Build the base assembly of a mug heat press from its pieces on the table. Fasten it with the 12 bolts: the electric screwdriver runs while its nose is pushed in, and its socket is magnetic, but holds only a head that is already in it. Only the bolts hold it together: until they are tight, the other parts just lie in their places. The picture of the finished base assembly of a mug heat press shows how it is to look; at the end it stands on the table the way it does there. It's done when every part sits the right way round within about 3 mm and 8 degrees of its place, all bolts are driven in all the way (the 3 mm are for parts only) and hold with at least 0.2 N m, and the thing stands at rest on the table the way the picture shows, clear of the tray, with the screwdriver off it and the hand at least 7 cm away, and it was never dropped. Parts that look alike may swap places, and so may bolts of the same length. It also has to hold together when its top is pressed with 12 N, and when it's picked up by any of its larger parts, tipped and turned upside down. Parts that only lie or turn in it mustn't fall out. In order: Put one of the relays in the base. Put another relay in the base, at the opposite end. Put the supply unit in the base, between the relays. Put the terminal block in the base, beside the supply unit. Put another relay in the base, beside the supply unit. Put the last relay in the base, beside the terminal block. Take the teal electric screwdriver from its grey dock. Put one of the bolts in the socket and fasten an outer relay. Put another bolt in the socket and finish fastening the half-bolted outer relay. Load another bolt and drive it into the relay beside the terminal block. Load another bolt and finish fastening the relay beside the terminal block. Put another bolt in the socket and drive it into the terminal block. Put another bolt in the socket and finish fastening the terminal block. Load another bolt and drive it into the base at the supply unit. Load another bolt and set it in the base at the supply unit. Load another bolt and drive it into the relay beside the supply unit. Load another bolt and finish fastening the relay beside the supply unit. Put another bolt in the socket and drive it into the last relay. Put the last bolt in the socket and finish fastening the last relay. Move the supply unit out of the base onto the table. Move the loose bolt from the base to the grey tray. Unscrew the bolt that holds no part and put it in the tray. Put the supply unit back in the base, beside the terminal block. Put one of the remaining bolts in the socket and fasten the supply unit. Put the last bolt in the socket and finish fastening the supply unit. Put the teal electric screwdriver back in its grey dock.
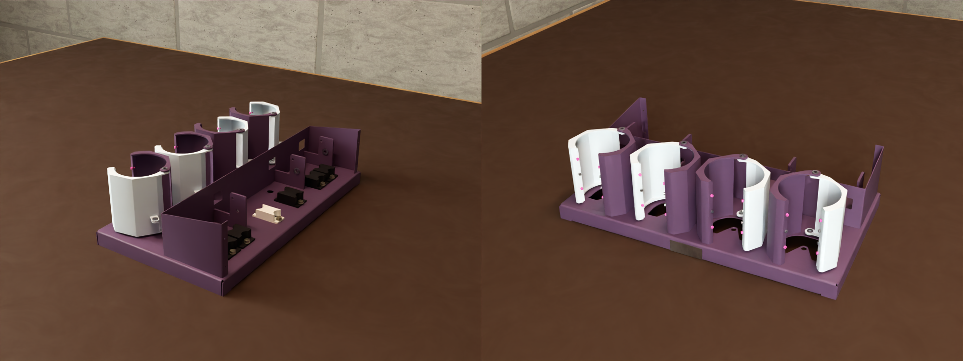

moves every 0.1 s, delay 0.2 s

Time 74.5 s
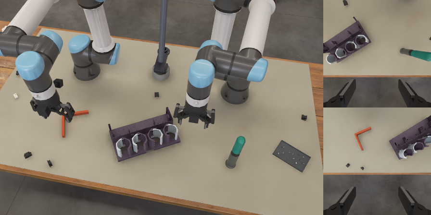C554 R406728400500600501598500481085 L531734398500600500598500481085

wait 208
R499502500500500500471
R494511499500501500500
R489521498500502500500
R483532497500503500500
R479539497500504500500
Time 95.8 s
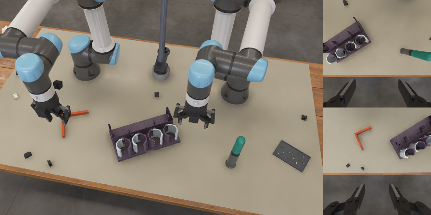C554 R404731400500600501598500480056 L531734398500600500598500481085

R476544497500505500500
R477544496499505500500
R476545496499505500500
R476545496500504501500
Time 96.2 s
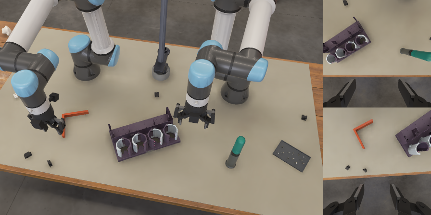C554 R395748398501600501597499474056 L531734398500600500598500481085

R476546496500504501500
R476545496499505501500
R476546496499505500500
R477545495499504500500
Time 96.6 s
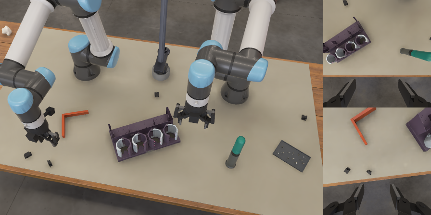C554 R384768397501600501595500468056 L531734398500600500598500481085

R482543496500504501500
R486540498500503501500
R491536499
R495530500499501500500
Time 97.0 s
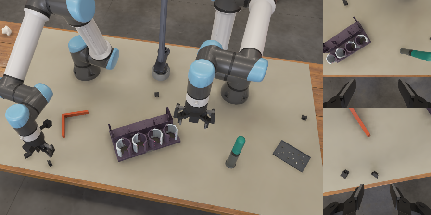C554 R376788395501600501592500462056 L531734398500600500598500481085

R498522500
R500514500
hold
R500502500
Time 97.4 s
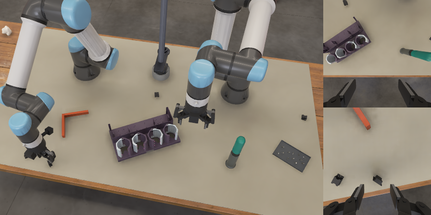C554 R374799395501600501592499460056 L531734398500600500598500481085

R500500500
hold
hold
hold
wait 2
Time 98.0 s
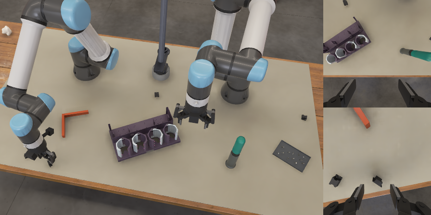C554 R374800395501600500592499460056 L531734398500600500598500481085

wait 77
R500500500500496500487
R499500499500488500500
R499501499500478500500
R499501499500468500500
R499501499500461500500
R498502498500458500500
